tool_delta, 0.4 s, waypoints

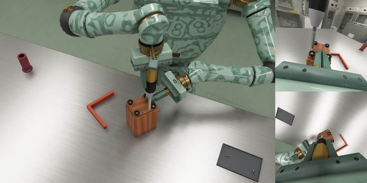R 43 634 551, 3 99 -13, -97 0 -25, 33. L 47 776 593, -87 21 -45, -46 1 89, 3. Base. Camera 933, 0 78 63, 100 0 0

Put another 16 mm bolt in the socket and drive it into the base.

R500501508500500500467 L484499503500495499504 B500500500
